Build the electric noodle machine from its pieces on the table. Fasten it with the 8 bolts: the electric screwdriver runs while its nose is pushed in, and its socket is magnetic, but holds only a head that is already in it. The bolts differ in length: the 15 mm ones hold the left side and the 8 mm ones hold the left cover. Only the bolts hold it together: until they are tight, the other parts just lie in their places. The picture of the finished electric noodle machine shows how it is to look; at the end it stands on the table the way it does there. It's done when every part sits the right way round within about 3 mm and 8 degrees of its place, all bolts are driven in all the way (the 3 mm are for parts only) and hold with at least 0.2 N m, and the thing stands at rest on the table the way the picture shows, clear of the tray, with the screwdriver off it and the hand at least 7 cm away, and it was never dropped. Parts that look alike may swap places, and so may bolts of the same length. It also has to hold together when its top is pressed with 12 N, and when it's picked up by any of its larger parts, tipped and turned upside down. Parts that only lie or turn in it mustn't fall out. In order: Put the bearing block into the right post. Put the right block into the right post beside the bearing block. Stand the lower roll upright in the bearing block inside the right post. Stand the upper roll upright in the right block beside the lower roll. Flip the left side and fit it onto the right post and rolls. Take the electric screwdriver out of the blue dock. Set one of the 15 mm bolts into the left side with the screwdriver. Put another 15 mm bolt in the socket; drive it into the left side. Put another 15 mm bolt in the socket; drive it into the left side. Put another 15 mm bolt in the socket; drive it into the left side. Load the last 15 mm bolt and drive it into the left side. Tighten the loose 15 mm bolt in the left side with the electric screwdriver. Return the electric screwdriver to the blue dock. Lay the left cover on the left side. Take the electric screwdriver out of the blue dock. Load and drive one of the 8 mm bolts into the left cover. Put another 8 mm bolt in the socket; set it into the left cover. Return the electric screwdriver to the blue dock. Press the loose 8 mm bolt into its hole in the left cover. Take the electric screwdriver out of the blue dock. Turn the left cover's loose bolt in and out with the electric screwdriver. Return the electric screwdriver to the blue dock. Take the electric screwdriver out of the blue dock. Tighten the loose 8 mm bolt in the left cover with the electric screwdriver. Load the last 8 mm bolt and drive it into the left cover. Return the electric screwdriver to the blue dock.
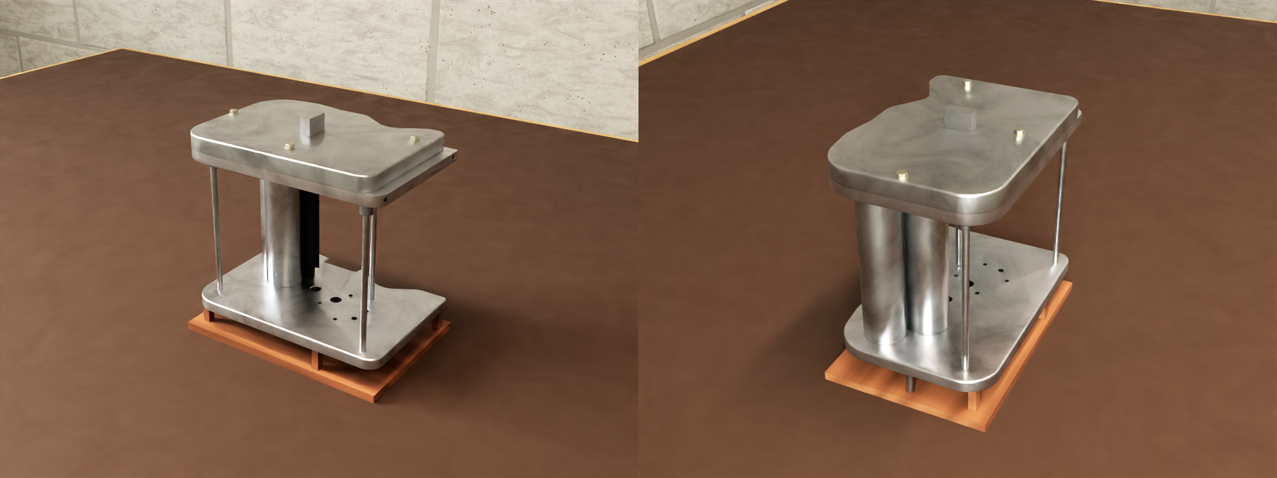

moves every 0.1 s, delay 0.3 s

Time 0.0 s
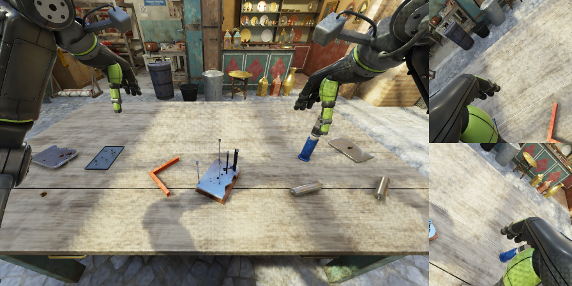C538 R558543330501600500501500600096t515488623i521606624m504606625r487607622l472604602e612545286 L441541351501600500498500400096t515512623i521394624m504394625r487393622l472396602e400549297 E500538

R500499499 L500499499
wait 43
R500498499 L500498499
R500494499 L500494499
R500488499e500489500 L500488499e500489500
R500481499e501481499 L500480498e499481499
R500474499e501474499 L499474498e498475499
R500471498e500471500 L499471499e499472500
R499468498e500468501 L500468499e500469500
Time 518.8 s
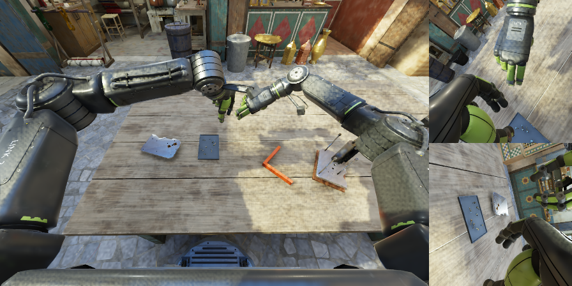C550 R536606377470586542411491454058t515510624i524583626m507583625r490541566l479539560e597564303 L511587353498600503460503408029t515475625i523431626m506431625r490459566l479461560e427547311 E500550

Re490517501
Re490517501
hold
Re495506501
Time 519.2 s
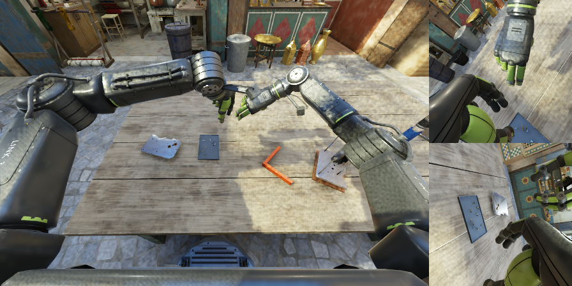C550 R536607377470586542412491454058t515510624i524583626m507583625r490541566l479539560e595572303 L511587353498600504460503408029t515475625i523431626m506431625r490459566l479461560e427547311 E500550

hold
hold
hold
hold
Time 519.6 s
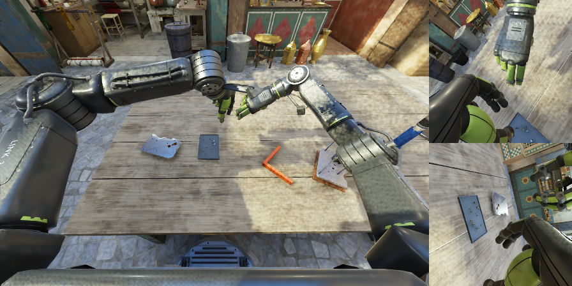C550 R536606377470586542411491454058t515510624i524583626m507583625r490541566l479539560e593576303 L511587353498600503460502408029t515475625i523431626m506431625r490459566l479461560e427547311 E500550

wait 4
Rt500502500i500499500m500499500 Lt500501500
R496499498499501500500t500513500i500488500m500488500 L496500499501500500500t500504500i500497500m500497500
R490500497498503501500 L492503498502500499500
R480503497497507502500t500511500i500487500m500488500 L484507497504499498500t500502500
R470505497495511503500t500510500i500486500m500488500 L475511495506499497500
R461506496493514504500t500509500i500487500m500488500 L466515493508499496500
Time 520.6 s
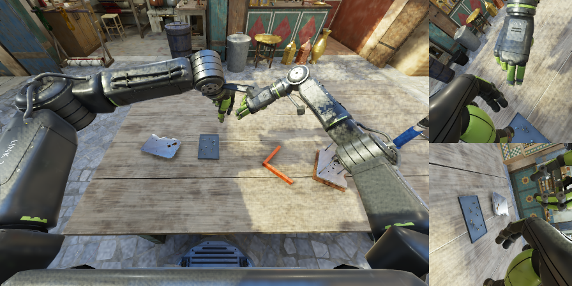C550 R535606377470586541411491455052t515513624i524580626m507580625r490541566l479539560e592577303 L510587353498600504460503408031t515476625i523430626m506430625r490459566l479461560e427547311 E500550

R455506495492517505500t500510500i500493499m500494500 L459519493509499495500
R453506495491518505500t500503500i500496499m500495500 L457520493510499495500e454518474
R452507495491518505500t500503500 L458519494510499496500
R453507496491518506500t500501500m500499500 L459519495510499496500
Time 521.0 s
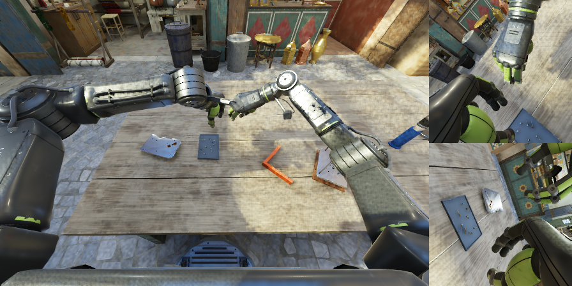C550 R524609376473588539406484469020t515527624i524562626m507564626r490541566l479539560e590580302 L501592352502599512462512408036t515479625i523428626m506428625r490459566l479461560e415552307 E500550

R454510496491519507500t501508498i499496499m499497498r500500499l500500499 L458523495510499495500
R454507496493519508500t501514496i498493498m499493497r500500497l500500497e482510504 L458522495510499495500
R453508494494518508500t501515495i498493498m499492497l501500497 L459521494510499496500
R454508493494518509500t501509497r500500497 L460520493510498496500e471512458
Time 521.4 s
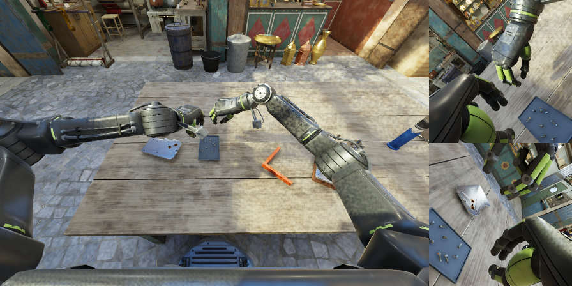C550 R499614379476591533403475498011t515532624i524558625m507559626r490541566l479539560e578586307 L478602354508596527464528411036t515478625i523428626m506428625r490459566l479461560e391562299 E500550

R454507494495519510500t499492503i501505502m501505503r500500502l500500502 L460518494511498495500
R455509495496519510500r500500502l500500502 L460520494511499495500
R454507495496519510500i501504501m501505502 L460520494511499496500
R458507495496517509500m500502500r500500501l500500501 L462520494510499497500
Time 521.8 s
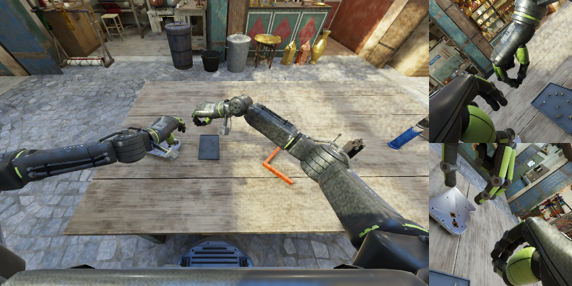C550 R481617372473591530412464530000t516544621i522554624m506552623r490541563l479539557e572591304 L464611348515589543469546416036t515478625i523428626m506428625r490459566l479461560e380569272 E500550

R463506496497515508500 L466517496509499497500
R474505497498513506500 L475512497507499497500
R483504498498509504500e478509492 L484508498504499498500
R492503499499505503500 L492503499502500499500
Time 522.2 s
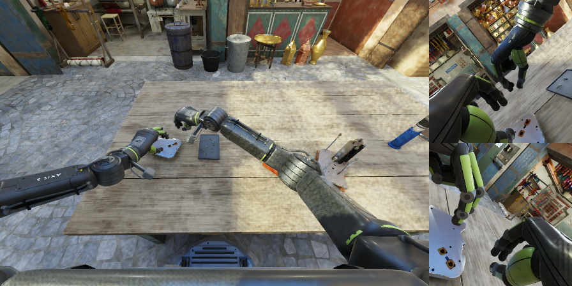C550 R460616371469590532426456552007t515536624i524558625m507558625r490541565l479539559e556594301 L445615347519582555473558423036t515478625i523428626m506428625r490459566l479461560e371567259 E500550

R498501499 L497500500501500500500
hold
hold
hold
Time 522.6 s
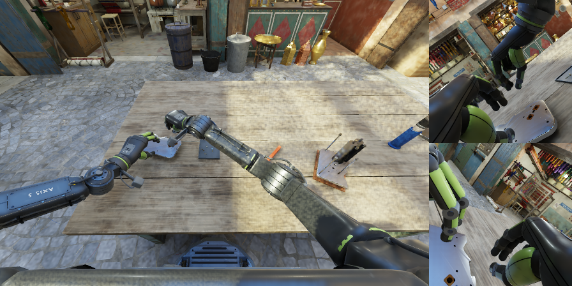C550 R452618370467588533437453562008t515535624i524558625m506559625r490541566l479539559e547598298 L437619346521577560475564427036t515478625i523428626m506428625r490459566l479461560e369567253 E500550

hold
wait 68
R500502499e500497501 L502502499
R500507500 L502507500
R500514501e500497502 L502513501501499500500
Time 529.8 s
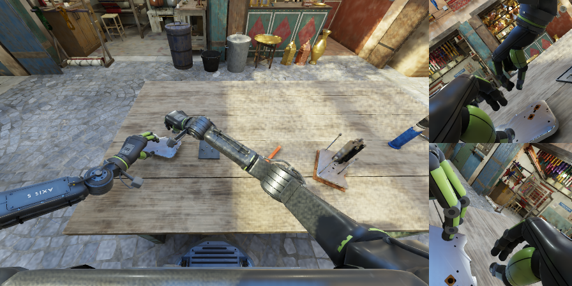C550 R452618370467588533438453563008t515535624i524558625m506559625r490541566l479539559e546599297 L437619346521577560475564427036t515478625i523428626m506428625r490459566l479461560e369567253 E500550

R499520500e500497503 L501518502e504509507
R499521500e499496503 L501520502
R498519499e498497502 L500518503500499501500
R500514499 L501514503
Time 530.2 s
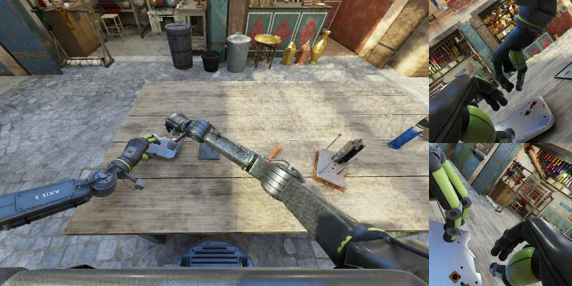C550 R451623371467588533438453563008t515535624i524558625m506559625r490541566l479539559e546598298 L437624347521576561476564428036t515478625i523428626m506428625r490459566l479461560e370570254 E500550

R501509499e499497503 L502508503
R502507499 L503503503
R502507500500500499500e499497503 L502502502
R501507499 L502501501
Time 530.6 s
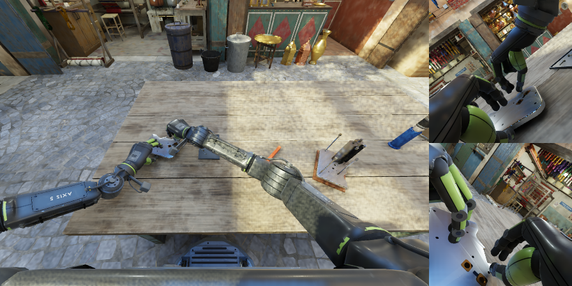C550 R450631371467588533438453563008t515536624i524558625m506559625r490541566l479539559e546597298 L437632348520577561476564427036t515478625i523428626m506428625r490459566l479461560e372574257 E500550

R501505499t501497501e499497502
Rt501496501
Rt502495501
Rt502494501
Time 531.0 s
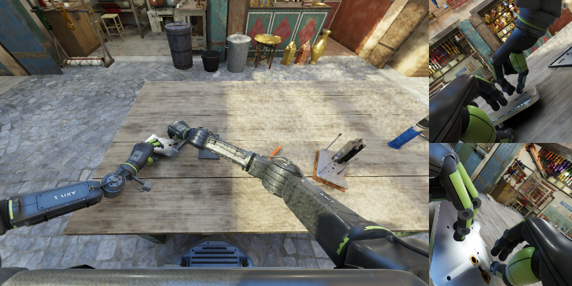C550 R451633371467588533437453562005t514538624i524558625m506559625r490541566l479539559e547596299 L438632349520577561476564427036t515478625i523428626m506428625r490459566l479461560e373575258 E500550

Rt502493502
R500501499
Rt502492502
hold
Rt502492502
Rt502491502
Rt502491503
hold
Rt502490503
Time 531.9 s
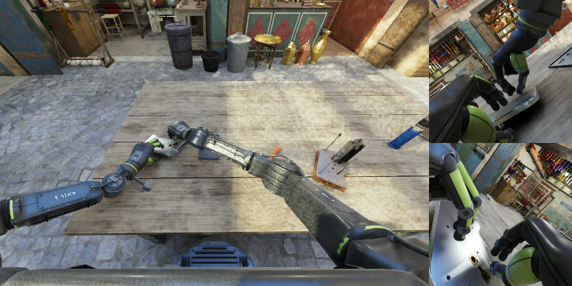C550 R451633371467588534437453562006t515537624i524558625m506559625r490541566l479539559e547595300 L438633349520577561476564427036t515478625i523428626m506428625r490459566l479461560e373575258 E500550

hold
hold
Rt502489502
hold
hold
Rt502489502
hold
Rt502488502
hold
hold
hold
hold
hold
Rt502488503
hold
hold
Rt503487502
hold
hold
hold
hold
hold
hold
Rt502487503
hold
hold
hold
hold
hold
hold
hold
Rt502486502
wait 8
Rt503487502
hold
hold
hold
hold
hold
Rt503488503
hold
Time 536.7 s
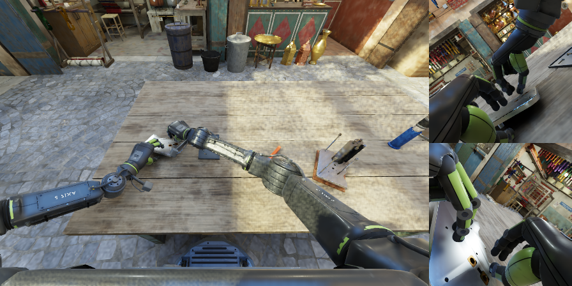C550 R451633371467588534437453562008t515536624i524558625m506559625r490541566l479539559e547595300 L438633349520577561476564427036t515478625i523428626m506428625r490459566l479461560e373575258 E500550

hold
hold
hold
hold
hold
hold
hold
hold
Rt502488502
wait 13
Rt502489503
hold
hold
hold
hold
Rt502488502
hold
hold
hold
hold
Rt502488502
hold
hold
Rt502487502
hold
hold
hold
Rt502488502
hold
hold
hold
hold
hold
hold
hold
hold
Rt502489502
hold
hold
hold
Rt501489503
hold
hold
hold
hold
hold
L501499501
L502499503
L503498505
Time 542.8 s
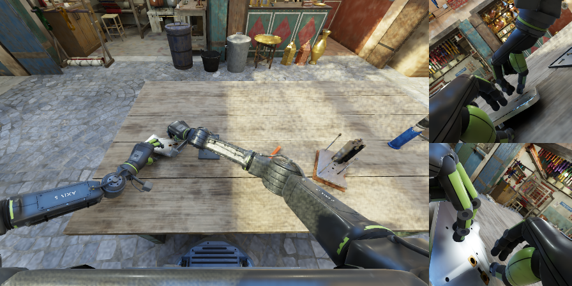C550 R450633371467588534437453562007t515536624i524558625m506559625r490541566l479539559e547595300 L438633349520577561476564427036t515478625i523428626m506428625r490459566l479461560e373575258 E500550

L503498506
L503499508
L504499509
L504498507
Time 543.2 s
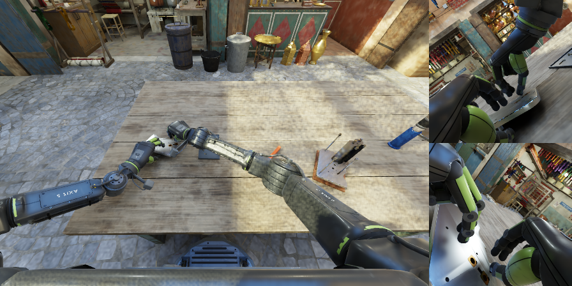C550 R451633371467588534437453562007t515536624i524558625m506559625r490541566l479539559e547595300 L439632351520577561476564427036t515478625i523428626m506428625r490459566l479461560e373576259 E500550

L502498505
R501502498t501489502 L502498503
R501501497e501497502 L501497501
R501498497 L501495500
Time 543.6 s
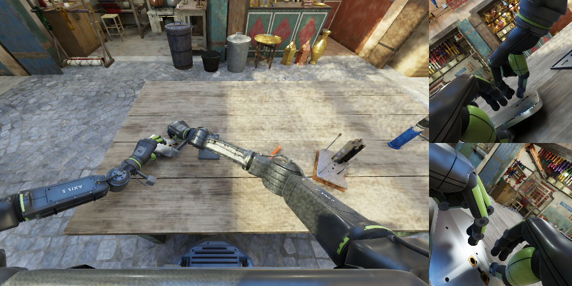C550 R450633371467588534437453562007t515536624i524558625m506559625r490541566l479539559e547595300 L440632355520577561476564427036t515478625i523428626m506428625r490459566l479461560e375577261 E500550

R501494497e503494504 L501494500
R503488494 L501492500
R507483492t502495501 L501492500t501497499
R512478489500501500500t500504499 L501491501
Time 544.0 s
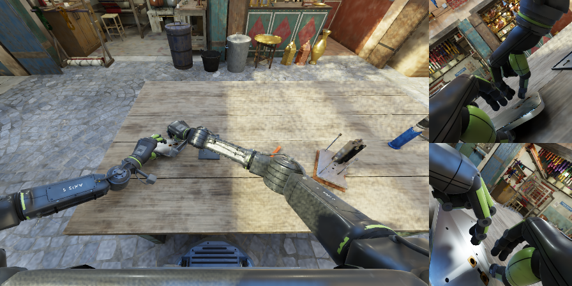C550 R451633371468588534437453562011t514532625i524558625m506559625r490541566l479539559e547594301 L440632355520577561476564427038t515480625i523428626m506428625r490459566l479461560e375577262 E500550

R516474487499502500500t500508499e522495504 L502489502
R525474487498503499500t499508498 L502488503
R534476488497505498500 L502488504t500497500
R540477489496507498500 L502486505
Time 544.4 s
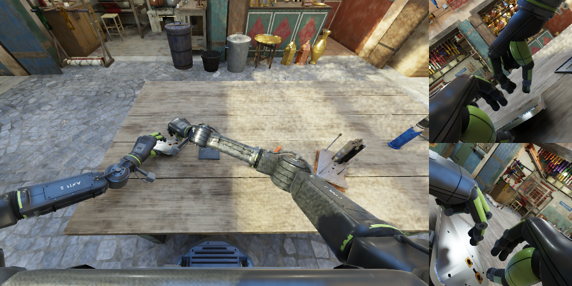C550 R454625367468589534438454563015t516528626i524558625m506559625r490541566l479539559e553593302 L440629356520577561476564427037t515480624i523428626m506428625r490459566l479461560e374576262 E500550

R543478489496508497500t500501500e530499495 L503484506
R543478489495509497500 L503485508498500501500
R541478490495509497500 L504485510495500501500
R541477492495508497500 L504485513492500502500
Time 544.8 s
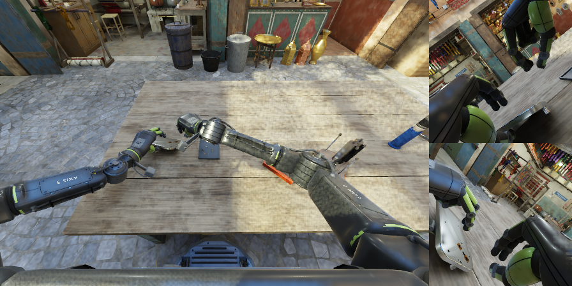C550 R469615363473591532442458570009t515535624i524558625m506559625r490541566l479539559e566591302 L440624358520577561476564427037t515480624i523428626m506428625r490459566l479461560e374574263 E500550

R542477492495508496500 L505485515491500503500t500496499
R543478490495509496500e527484498 L506487515490500504500
R544480488495509497500 L507489515489500504500
R545480487495509497500 L507490515490500503500
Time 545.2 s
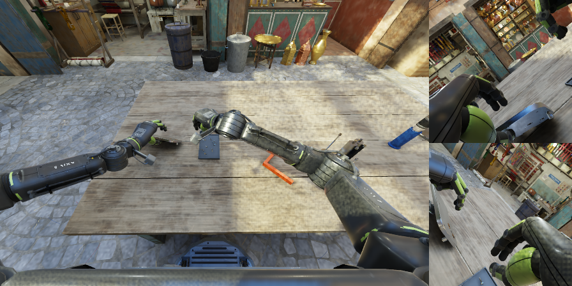C550 R486606359481594529450465580008t515535624i524558625m506559625r490541566l479539559e578589300 L442618363518582554474557422037t515479624i523428626m506428625r490459566l479461560e374569267 E500550

R545480487495508497500 L506491515491500503500e511477523
R543480488495508497500 L504493512493500502500
R543480490495509498500 L503494508495500502500t501499500
R543480490495509498500 L502498503t500501501
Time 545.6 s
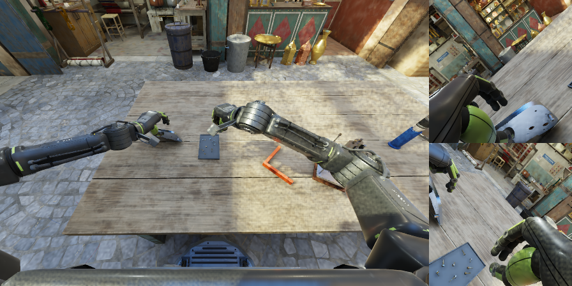C550 R505599354489596524460473588008t515535624i524558625m506559625r490541566l479539559e589583298 L444615370514590542472544415034t515477624i523428626m506428625r490459566l479461560e377561276 E500550

R543479490494508498500
R543480491494508499500 Lt500501500
R543480492494509499500 Lt500501500
R543479491494509499500e523480486
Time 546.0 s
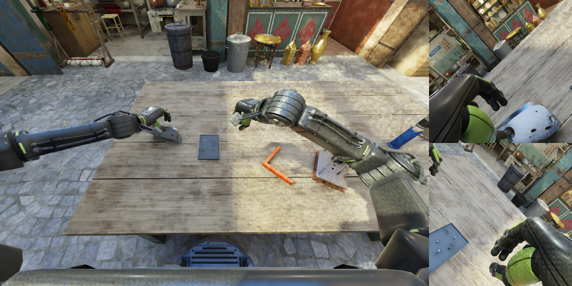C550 R527594349494598519470480593008t515535624i524558625m506559625r490541566l479539559e604581294 L448617373512592536471538412035t515477624i523428626m506428625r490459566l479461560e384559282 E500550

R544477490495508498500e525475483
R544479489495508498500
R544481489495509499500 L500498499500500500500
R542483489494509499500
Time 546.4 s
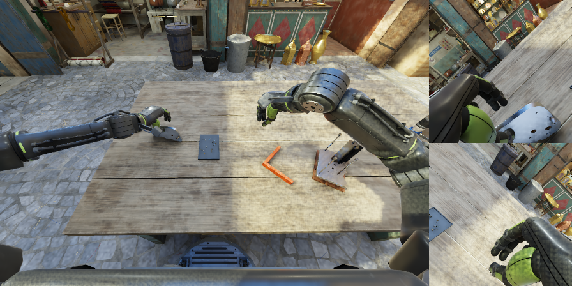C550 R542582345497599511483489598008t515535624i524558625m506559625r490541566l479539559e610570287 L444613373512592536471538412036t515479624i523428626m506428625r490459566l479461560e380555282 E500550

R539483489495508499500
R531485491496506499500 Lt500499500
R521489494497504499500
R511493497
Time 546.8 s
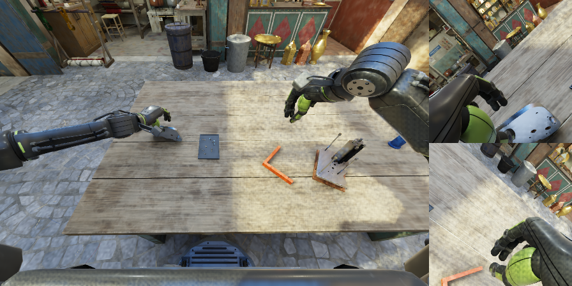C550 R560574341500600503495497600008t515535624i524558625m506559625r490541566l479539559e619562278 L444613373512593536471538412036t515479625i523428626m506428625r490459566l479461560e380555282 E500550

hold
hold
hold
R500499499
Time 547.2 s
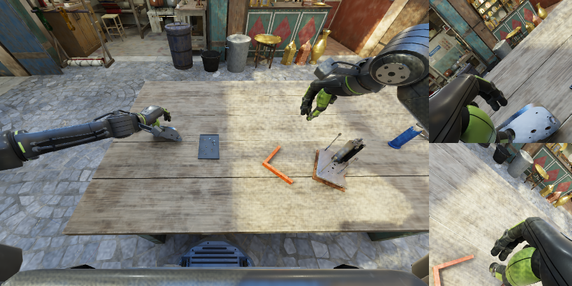C550 R568571339501600500500500600008t515535624i524558625m506559625r490541566l479539559e622559274 L444613373512593536471538412036t515479625i523428626m506428625r490459566l479461560e380555282 E500550

hold
hold
hold
Lt500499499
hold
hold
Lt500499500
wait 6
Lt500500501
hold
hold
hold
hold
hold
Lt500499499
hold
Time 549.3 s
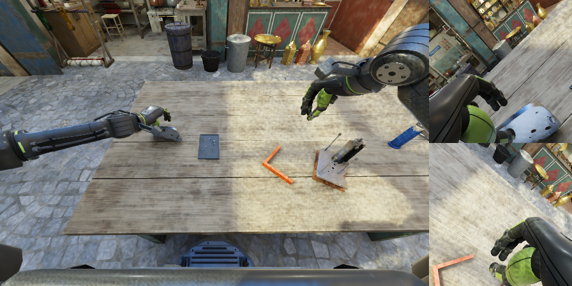C550 R568571339501600500500500600008t515535624i524558625m506559625r490541566l479539559e622559274 L444613373512593536471538412036t515479625i523428626m506428625r490459566l479461560e380555282 E500550

hold
hold
hold
hold
hold
hold
hold
hold
hold
hold
hold
hold
hold
hold
Lt500500501
hold
hold
Lt500499500
hold
hold
Lt500499499
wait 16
L500501500498500500500
L499504501497499500500
L497507503494499500500
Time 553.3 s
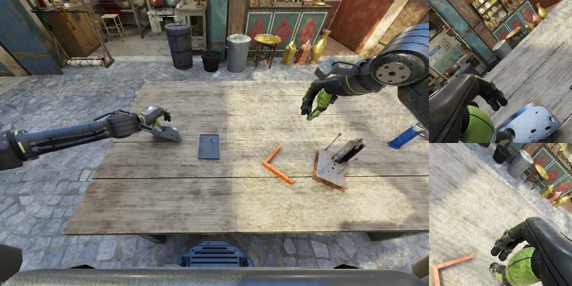C550 R568571339501600500500500600008t515535624i524558625m506559625r490541566l479539559e622559274 L444613373512593536471538412036t515479624i523428626m506428625r490459566l479461560e380555282 E500550

L496509504492499500500t500500501
L496509504492499500500
L495509503492499500500
L496507502494499500500t500499500
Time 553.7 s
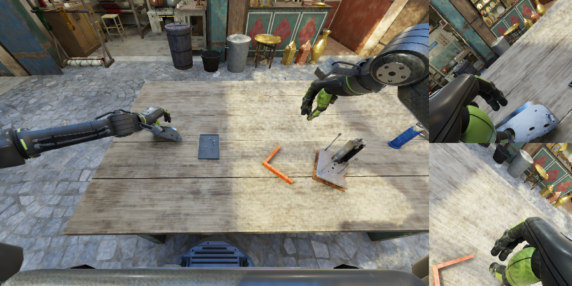C550 R568571339501600500500500600008t515535624i524558625m506559625r490541566l479539559e622559274 L444615373512594531472533410036t515479624i523428626m506428625r490459566l479461560e381554284 E500550

L497504502496499500500
L499502501t499499499
hold
hold
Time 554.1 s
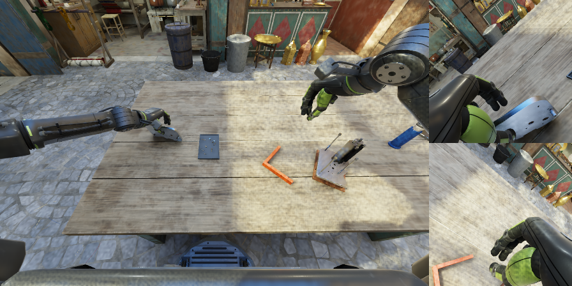C550 R568571339501600500500500600008t515535624i524558625m506559625r490541566l479539559e622559273 L442619375511597521473523407037t516479625i523428626m506428625r490459566l479461560e384551287 E500550

Li500506500m500505500
hold
Li500506500m500505500
Li500507499m500505500
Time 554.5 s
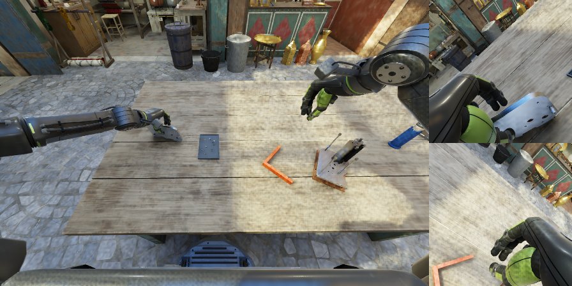C550 R568571339501600500500500600008t515535624i524558625m506559625r490541566l479539559e622559273 L442620375511597519473522406036t515479624i523428626m506428625r490459566l479461560e385550288 E500550

Li500506500m500505500
Li500506500m500505500
Li500505500m500505500
Li500506500m500505500
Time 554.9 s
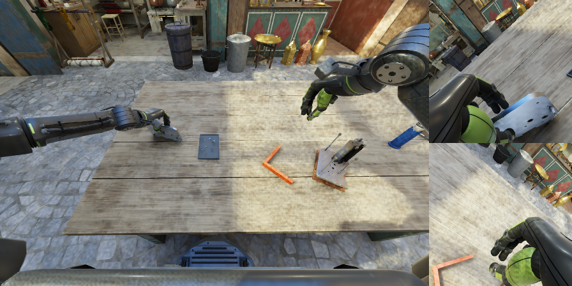C550 R568571339501600500500500600008t515535624i524558625m506559625r490541566l479539559e622559273 L442620375511597519473522406029t515479624i524436626m506434625r490459566l479461560e385550288 E500550

Li500506500m500505500
Li500506500m500505500
Li500505499m500505500
Lm500505500
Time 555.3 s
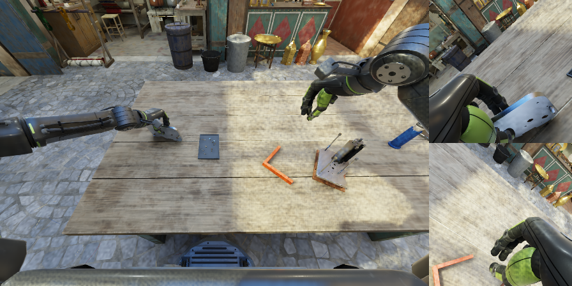C550 R568571339501600500500500600008t515535624i524558625m506559625r490541566l479539559e622559273 L442620375511597519473522406022t515479624i524443626m506440625r490459566l479461560e385550288 E500550

Lt500498500i500501500m500503500
Lt500489498i499504499m500502498r500500499l500500499
Lt502477494i497509496m500507495r500500497l500500497
Lt503468489i496514493m499512492
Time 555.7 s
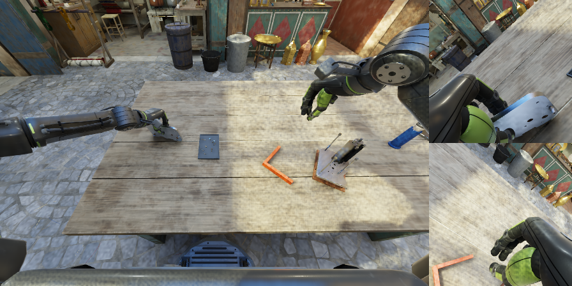C550 R568571339501600500500500600008t515535624i524558625m506559625r490541566l479539559e622559273 L442620375511597519473522406016t515479624i524449625m506446625r490459566l479461560e385550288 E500550

Lt503471488i496515492m499511493r500500497
Lt503472489i495518492m499512494r500500497l501499498
Lt503472489i495519491m500513493l501499498
Lr500500497l500499498
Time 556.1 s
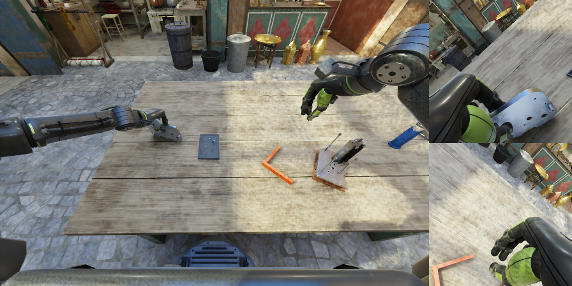C550 R568571339501600500500500600008t515535624i524558625m506559625r490541566l479539559e622559273 L442620375511597519473522406003t516469623i522451625m506451623r490459563l479461557e385550288 E500550

Lt502471488l500500498
Lm499512493r500499497l500500498
Ll500500498
Lr499499498l500499498
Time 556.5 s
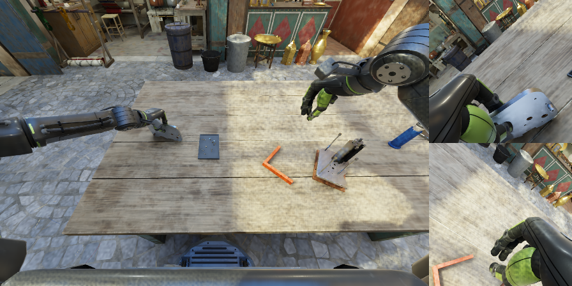C550 R568571339501600500500500600008t515535624i524558625m506559625r490541566l479539559e622559273 L442620375511597520474522406002t516469623i524452625m506451623r490459560l479459554e385550288 E500550

Lr499499498
Ll500499499
Lr500499499
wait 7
Lt501471488
hold
hold
hold
Li494519490
hold
hold
hold
hold
Li494519490
hold
hold
hold
hold
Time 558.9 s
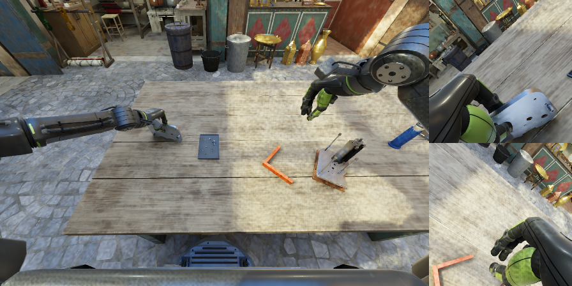C550 R568571339501600500500500600008t515535624i524558625m506559625r490541566l479539559e622559273 L442620375511597520474522406002t516469623i523452625m506451623r490457556l478458551e385551288 E500550

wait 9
Li493519490
Lt501472489
hold
hold
Lt501471488
hold
hold
hold
hold
Li493519490
hold
hold
hold
hold
L499499499
L499498499e501494502
L499494499
L499490500
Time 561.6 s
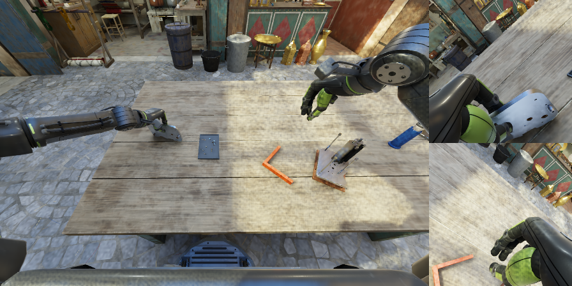C550 R568571339501600500500500600008t515535624i524558625m506559625r490541566l479539559e622559273 L442620375511597520474522406002t516469623i524453625m506452623r490457556l478458551e385550288 E500550

L500483500t503471488
L500475500m499513492
L501469499
L501466499499500500500
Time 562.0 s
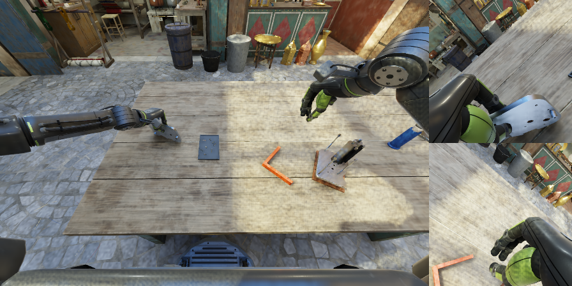C550 R572575339501600500499500600008t515535624i524558625m506559625r490541566l479539559e627562274 L445622375511598519474521406002t514470623i523454624m506451624r490457556l478458551e389552288 E500550

L501464500
L500465500t504470488
L501468499498499499500e501483497
L503472497495497498500
